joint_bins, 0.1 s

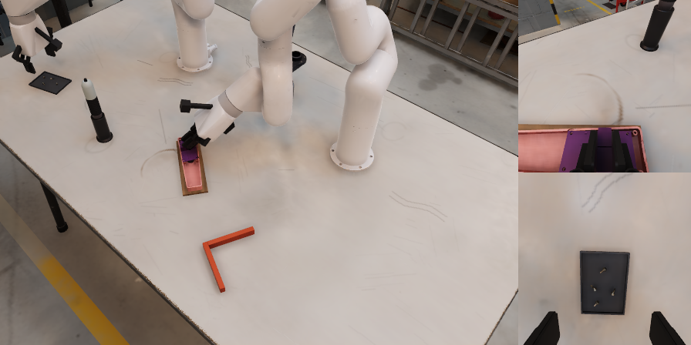R joints -17 15 -17 123 6 43 -148, 465 -601 92, 0 0 -100, 94 34 0, 89. L joints 75 25 -14 158 20 -47 8, 361 -15 57, 60 -43 -68, -59 -81 0, 15. Camera 933 750 1001, -49 -43 -76, -67 74 1

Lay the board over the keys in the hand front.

128 128 128 128 128 128 128 254 128 131 129 128 128 123 129 27
